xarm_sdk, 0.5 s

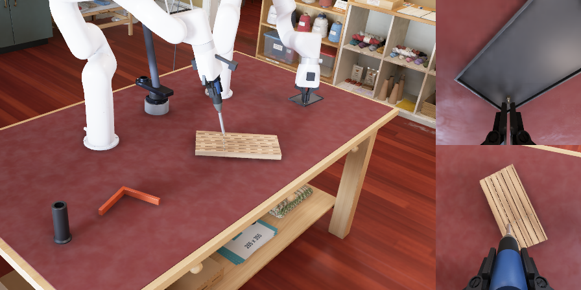R 330 -32 222, 24 19 -95, 31 -94 -12, 35. L 390 542 37, 16 -17 -97, 73 68 0, 4. Camera 1329 -1255 915, -53 68 -51, 76 65 8
right.set_servo_cartesian([330.5, -31.6, 221.6, -173.1, -16.9, 16.0])
right.set_gripper_position(334)
left.set_servo_cartesian([389.5, 541.5, 37.2, 179.9, 13.2, 132.8])
left.set_gripper_position(38)

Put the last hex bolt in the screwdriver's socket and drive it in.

right.set_servo_cartesian([327.4, -32.0, 215.3, -173.6, -17.0, 16.1])
right.set_gripper_position(7)
left.set_servo_cartesian([380.3, 552.4, 33.2, 179.9, 13.2, 132.8])
left.set_gripper_position(67)
